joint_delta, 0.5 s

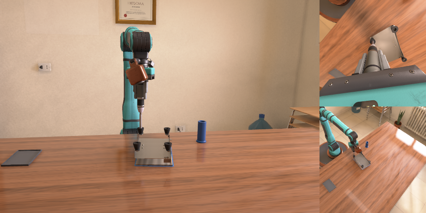R joints 26 -12 108 0 83 26, 489 -205 229, 0 0 -100, 79 61 0, 30. Base. Camera 1427 -802 418, -78 58 -21, 59 80 2

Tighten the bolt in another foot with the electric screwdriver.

R500501503497496501490 B500500500
